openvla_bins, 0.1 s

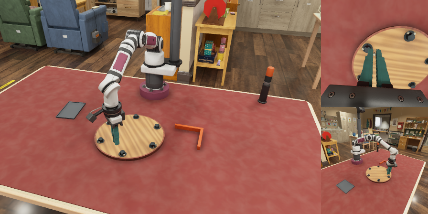R -174 132 988, -1 81 59, -52 -51 69, 6. Camera 724, 1 -84 -54

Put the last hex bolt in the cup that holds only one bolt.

129 136 129 126 126 122 0
